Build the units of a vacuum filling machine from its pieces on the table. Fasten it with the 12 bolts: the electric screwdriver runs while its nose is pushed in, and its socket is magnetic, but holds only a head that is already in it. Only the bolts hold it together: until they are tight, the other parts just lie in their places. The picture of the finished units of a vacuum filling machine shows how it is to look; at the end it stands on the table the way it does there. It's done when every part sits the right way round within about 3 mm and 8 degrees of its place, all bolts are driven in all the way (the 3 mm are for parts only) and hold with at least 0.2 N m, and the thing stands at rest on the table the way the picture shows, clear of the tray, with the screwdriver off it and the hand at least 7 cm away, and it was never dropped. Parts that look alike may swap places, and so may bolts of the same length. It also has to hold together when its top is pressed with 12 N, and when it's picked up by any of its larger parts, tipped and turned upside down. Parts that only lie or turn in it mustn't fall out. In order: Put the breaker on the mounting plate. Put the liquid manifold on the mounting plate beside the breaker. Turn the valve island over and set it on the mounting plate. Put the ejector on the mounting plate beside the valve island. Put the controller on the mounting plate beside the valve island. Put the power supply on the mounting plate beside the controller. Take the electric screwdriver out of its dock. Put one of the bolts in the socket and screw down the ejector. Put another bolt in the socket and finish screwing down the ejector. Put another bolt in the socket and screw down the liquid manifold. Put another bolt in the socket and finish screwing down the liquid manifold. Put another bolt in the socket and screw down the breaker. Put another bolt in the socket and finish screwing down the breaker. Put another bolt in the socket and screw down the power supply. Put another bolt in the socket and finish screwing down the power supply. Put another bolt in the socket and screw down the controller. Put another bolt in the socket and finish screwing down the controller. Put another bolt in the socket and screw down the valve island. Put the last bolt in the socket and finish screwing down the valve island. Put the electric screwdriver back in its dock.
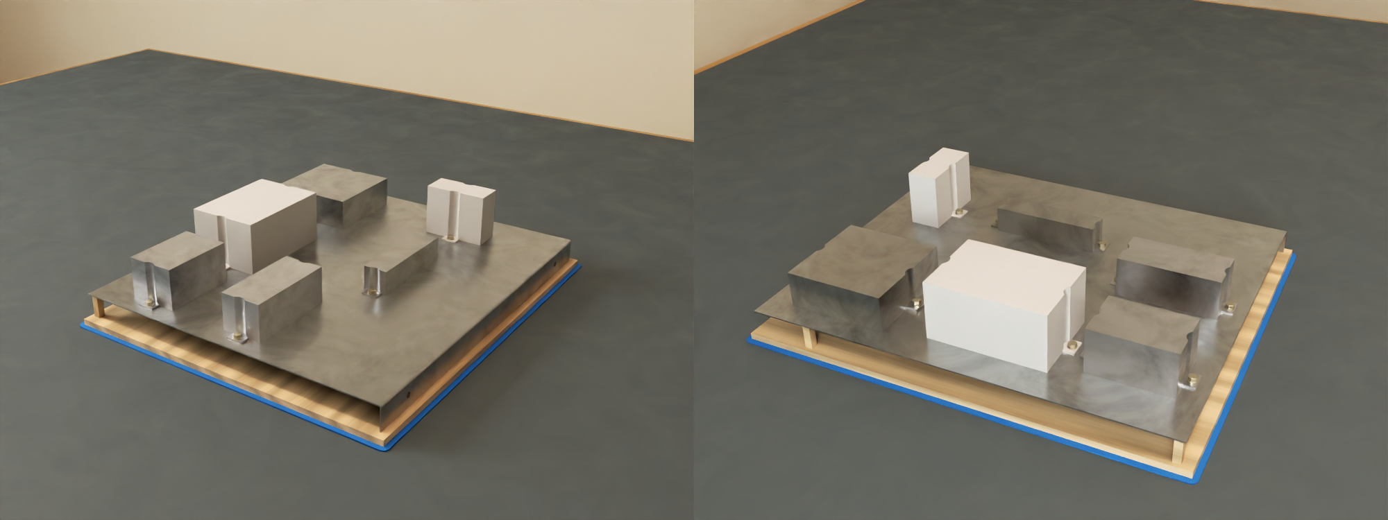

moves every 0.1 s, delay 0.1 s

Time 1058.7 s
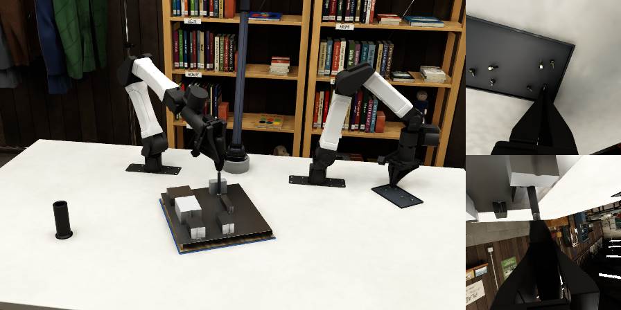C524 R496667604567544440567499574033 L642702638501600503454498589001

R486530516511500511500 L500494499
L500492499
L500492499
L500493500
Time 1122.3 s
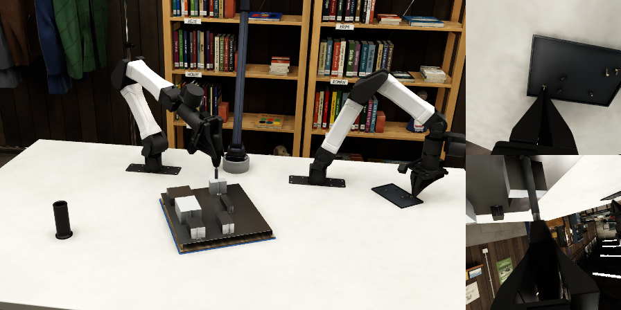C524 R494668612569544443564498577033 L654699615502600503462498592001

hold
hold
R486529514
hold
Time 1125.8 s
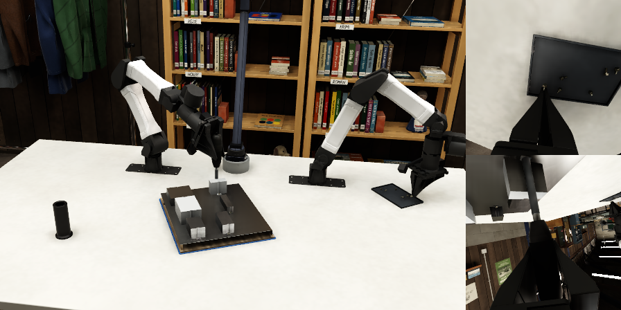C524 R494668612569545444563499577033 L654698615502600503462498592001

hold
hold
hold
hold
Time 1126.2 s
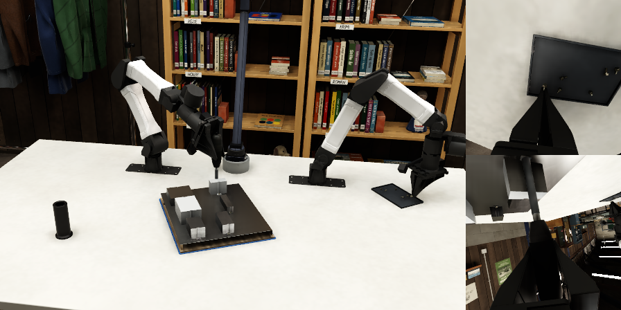C524 R494668612569545444563499577033 L654698615502600503462498592001

hold
hold
hold
hold
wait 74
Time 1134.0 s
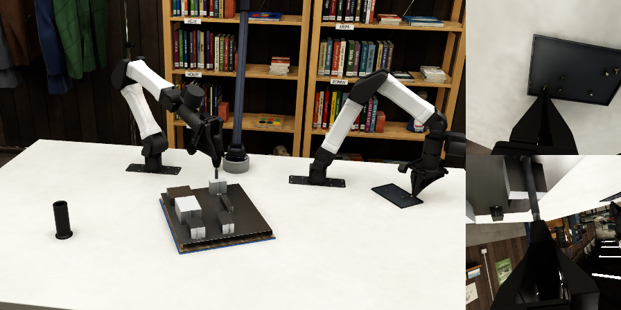C524 R494668612569545444563499577033 L654698615502600503462498592001

R485528513 L500499500
R489519509508501508500 L500495500
R494506505505501504500 L499489499500501501500
R499496500501501500500 L495484490498503501500
R503488496498501496500 L491480479497505502500
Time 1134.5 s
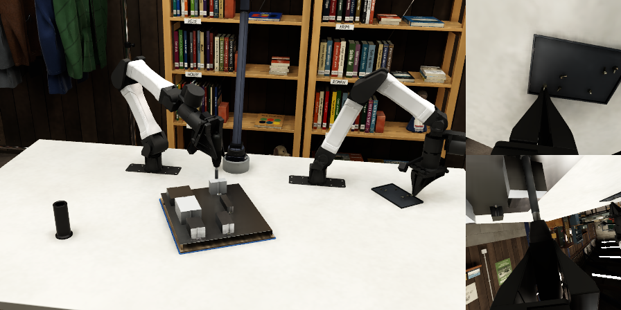C524 R494667611569544443564499577033 L654696615501600503463498593001

R505485495497501495500 L484484465495508502500
R505483495 L478491455495511503500
R505481495 L472497450494512504500
R504478495 L468498449494513505500
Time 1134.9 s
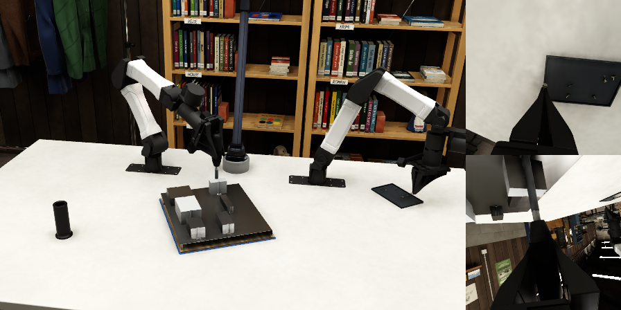C524 R494666611570544443564498577033 L648691601498600497473503596001

R505479496 L464498451494513505500
R505481497496500496500 L463498455495513506500
R504477497 L460498458495513506500
R503470498 L457498460496513506500
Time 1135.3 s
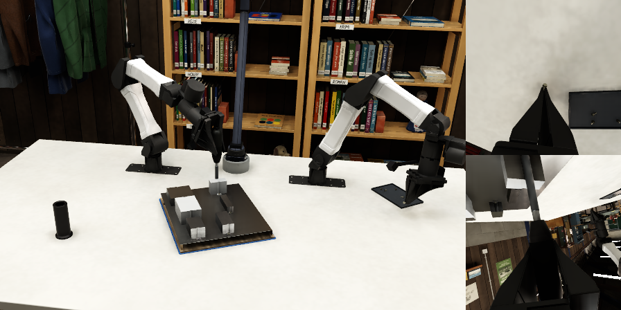C524 R494662612570544444564498577033 L635691583490599490490509599001

R501460497495500494500 L453498462496513506500
R498454495493499492500 L452498465496512506500
R494451494489498489500 L450497468497512507500
R489451493486497486500 L449497471497513507500
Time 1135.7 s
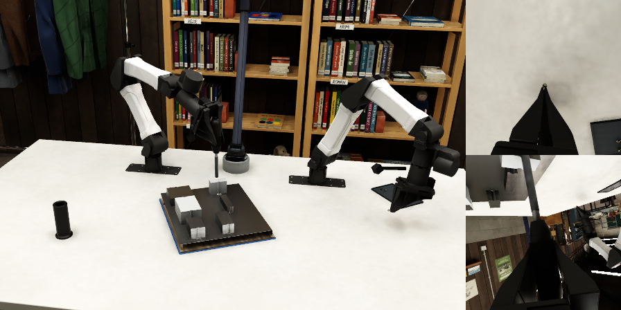C524 R493651612572539443563498578033 L618690569481597487505514599001

R485453494483497485500 L448497474497513507500
R483455495481496485500 L446496477498513507500
R481461498479496488500 L443495481499512507500
R480467502479496490500 L441495484499512507500
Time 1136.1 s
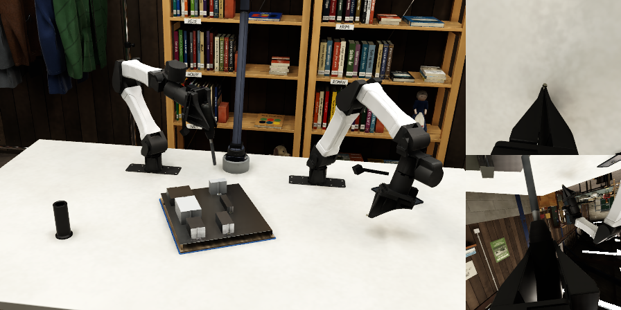C524 R487638610579519441560501580033 L599689559470595488521519596001

R478475506478496492500 L441496488499512507500
R477483507478496494500 L441495492499513507500
R482492506480496497500 L441495496500513507500
R489498503484497499500 L441494499501513507500
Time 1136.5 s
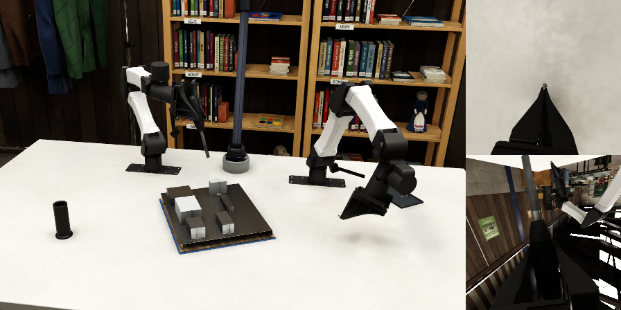C524 R478634612582501443557514581033 L577687554460591492534523591001

R496498501488498499500 L441494502501512507500
R500496498 L442494505501512507500
R501493498 L441494508502512508500
L441494510503512507500
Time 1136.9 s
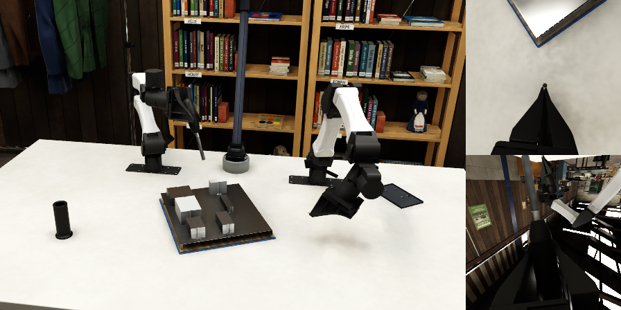C524 R476638613583497445555520581033 L555685555451587500547526585001

L442493513503512507500
L443492517503513507500
L445491522503513507500
R501488499 L447491527504512506500
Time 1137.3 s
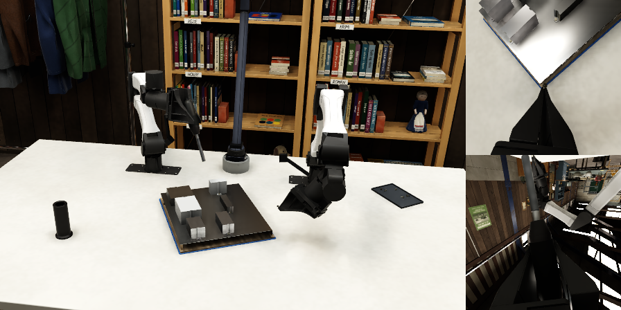C524 R476638613583497445555519581033 L533682560444582511557528577001

L448491531504512506500
L449493533504512506500
L451493535505513506500
L453492536505513505500
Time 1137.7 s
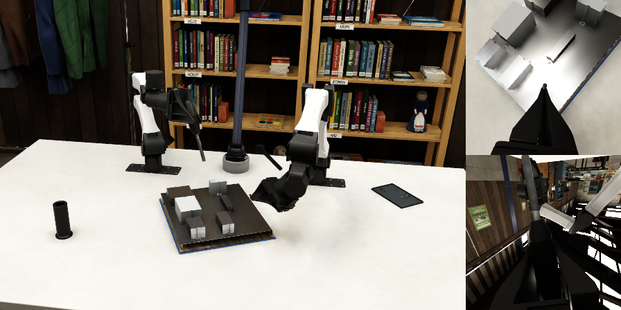C524 R477638613583497445555519582033 L513679571441577524567530568001

L455491538505512505500
L456491541505512505500
L459492542506512505500
L462492542506512504500
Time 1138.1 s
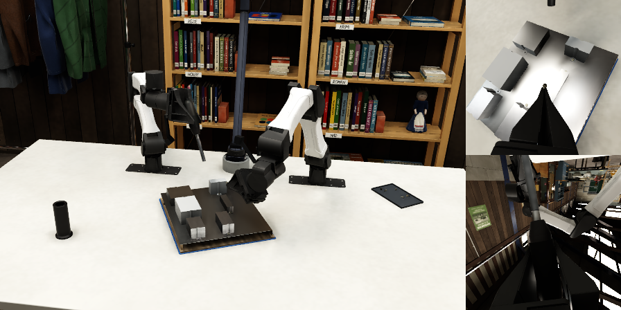C524 R477638613583497445555519582033 L497676585441571539575531558001

L469493538505511503500
L476494533504509502500
L483496524503506501500
L489497514502503501500
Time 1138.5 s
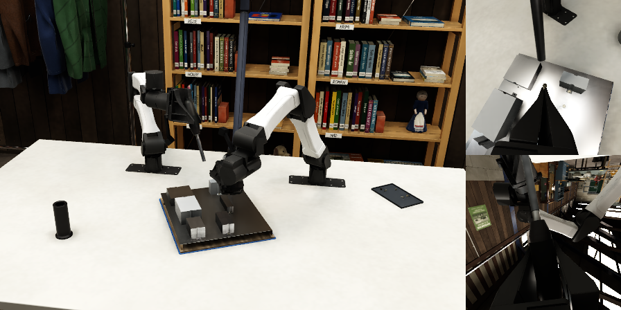C524 R477638613583497445555519582033 L485673599444566551581531549001

L495497507
L497496504
L498496502
L498495501
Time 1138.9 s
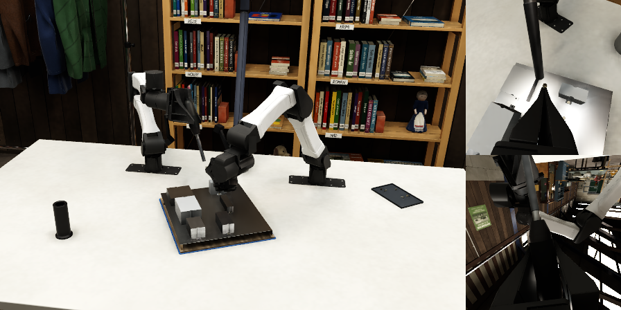C524 R477638613583497445555519582033 L483672601445565552582531548001

hold
hold
hold
hold
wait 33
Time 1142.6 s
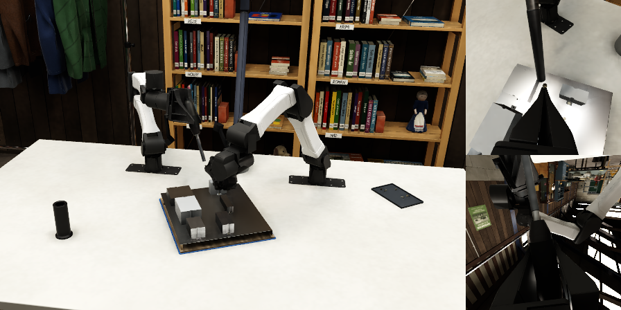C524 R477638613583497445555519582033 L483671601445565552582531548001

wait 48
L500497501500500500500
L500496501
L500495500499500499500
L499495500
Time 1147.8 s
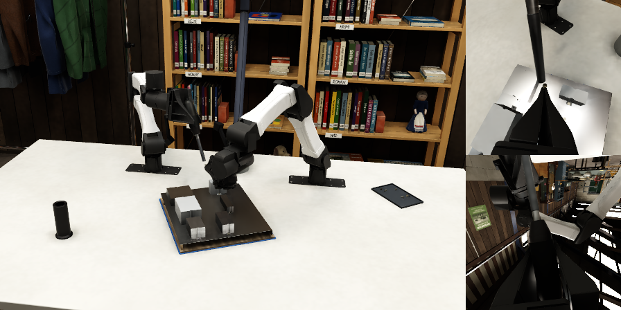C524 R477638613583497445555519582033 L483670602445565552582531548001

L500495500
L500495500499500500500
hold
L499497500
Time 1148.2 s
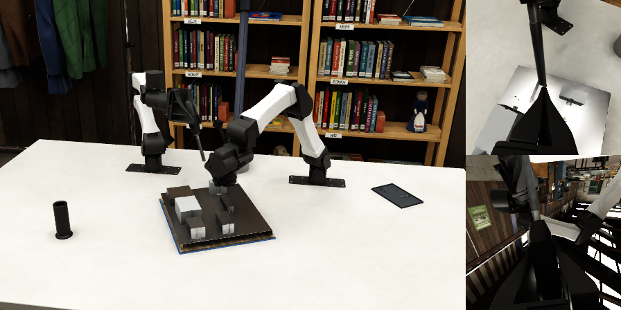C524 R477638613583497445555519582033 L483669602445566551582531548001

R500488498 L499497501
R500489498495500499500 L499497502500500500500
R501490499 L499498501501500500500
R500491499 L499498501
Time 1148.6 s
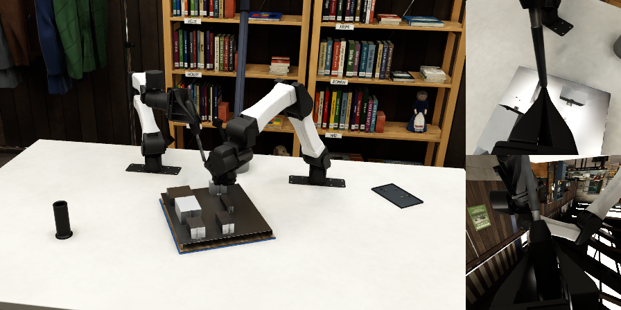C524 R477638613584497445554519582033 L482668602445566551582531548001

R499492498496501499500 L498497501502500501500
L498496501
R500493499 L497495501
R500493499 L497495501
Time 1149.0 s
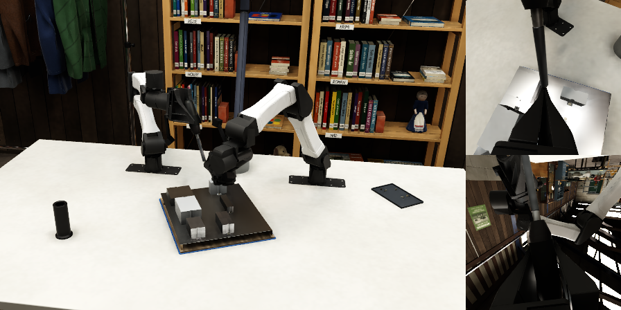C524 R477638613583497445555519581033 L482668602445566552582531548001

R500494499 L497495501
R500494499497500500500 L497495501504498500500
R500495499498500500500 L497495501508495496500
L498495501511493493500
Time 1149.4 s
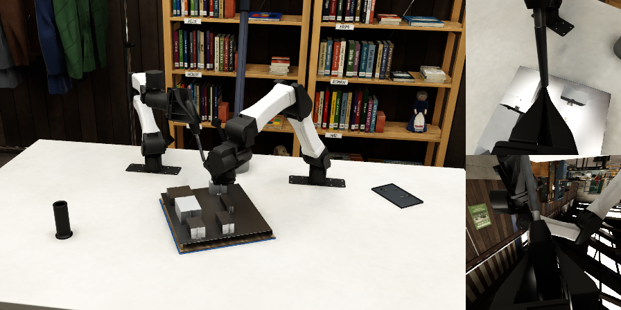C524 R477638613583497445555520581033 L482668601446566552582527550001

L499494501512492491500
R500496500498500499500 L500494502511492492500
L500493503510492493500
R501497500499501499500 L500493503508493496500
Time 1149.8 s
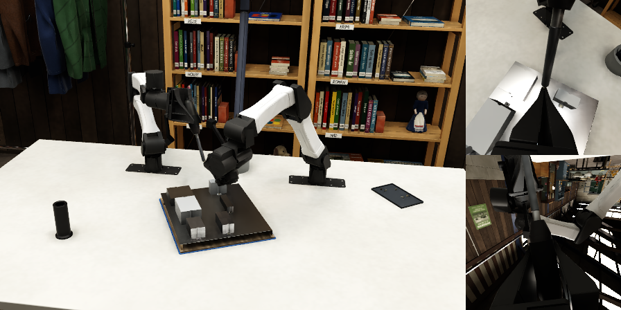C524 R476638613583497444555520581033 L483668601450567555579510560001

R501497500501505497500 L499493503505493501500
R500498500503509495500 L498492503503493504500
R500498500504511494500 L497492503501493506500
R500498499503511494500 L497493502501493506500
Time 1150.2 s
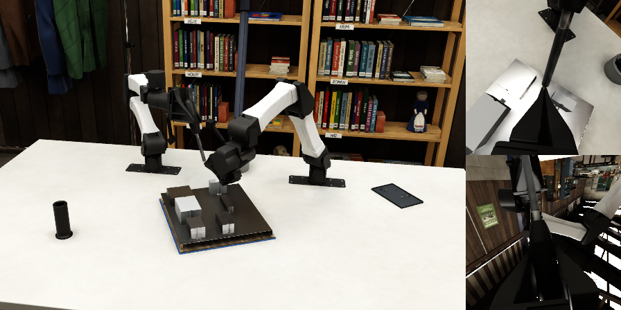C524 R477638613577496437563515576033 L483667602445566551574509567001

R500499499503511494500 L498493502500493506500
R500498500504511493500 L497493502500494506500
R500497500504511493500 L497492502500494507500
R500497499503510493500 L497493502500494507500
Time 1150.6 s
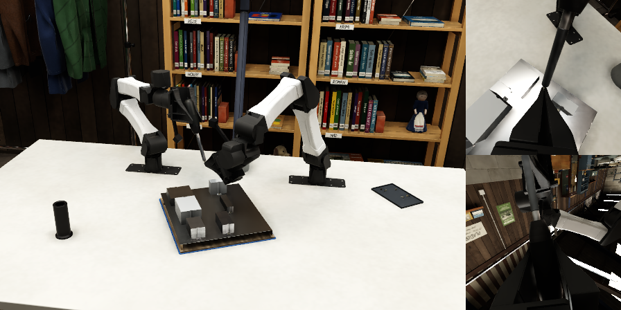C524 R476638612567494426575507566033 L483667602438565545568514572001

R501498499503510493500 L497494502499494506500
R501498499503510493500 L497495502499494506500
R501497500503511493500 L497495502499494506500
R501496500503511493500 L497495502499494506500
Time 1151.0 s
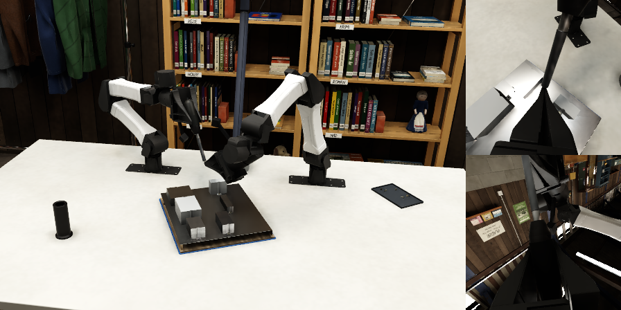C524 R476638612555494417584499555033 L482668602432563537561519577001

R501496500503510493500 L497494502499494506500
R501496500503510492500 L497493502498494507500
R501496500503510492500 L497492501498494507500
R501494499502509492500 L498494500498495505500
